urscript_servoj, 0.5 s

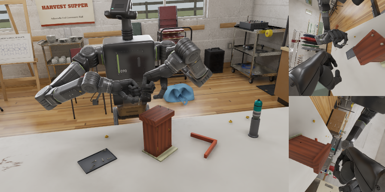R joints 61 40 -51 113 105 -48 -108, 460 9 253, 64 67 -39, -72 69 0, 0, tips 18 40 106, 19 53 107, 7 45 63, -10 43 56, -22 42 51. L joints 82 17 -39 69 96 -97 -90, 561 40 301, 39 -33 -86, 65 76 -1, 3, tips 18 -34 106, 18 -60 108, 6 -44 74, -10 -40 66, -22 -39 60. Torso joints 247. Base. Camera 1331 -71 654, -91 10 -40, 13 99 -5
servoj([1.0629, 0.6985, -0.8874, 1.9676, 1.8265, -0.8370, -1.8863]) # right
rq_move(255) # right
set_thumb([0.018, 0.040, 0.106]) # right
set_index([0.019, 0.053, 0.107]) # right
set_middle([0.007, 0.045, 0.063]) # right
set_ring([-0.010, 0.043, 0.056]) # right
set_little([-0.022, 0.042, 0.051]) # right
servoj([1.4246, 0.2929, -0.6823, 1.2028, 1.6733, -1.6981, -1.5720]) # left
rq_move(248) # left
set_thumb([0.018, -0.034, 0.106]) # left
set_index([0.018, -0.060, 0.108]) # left
set_middle([0.006, -0.044, 0.074]) # left
set_ring([-0.010, -0.040, 0.066]) # left
set_little([-0.022, -0.039, 0.060]) # left
set_torso([0.247])
set_base([0.000, 0.000, 0.0000])

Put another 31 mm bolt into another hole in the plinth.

servoj([0.9796, 0.4857, -0.8535, 1.7249, 1.8240, -0.7594, -2.2088]) # right
set_thumb([0.019, 0.045, 0.103]) # right
set_index([0.020, 0.049, 0.105]) # right
set_little([-0.021, 0.041, 0.052]) # right
servoj([1.4236, 0.2938, -0.6817, 1.2068, 1.6739, -1.6977, -1.5697]) # left
rq_move(249) # left
set_index([0.018, -0.059, 0.108]) # left
set_base([0.000, 0.000, -0.0002])
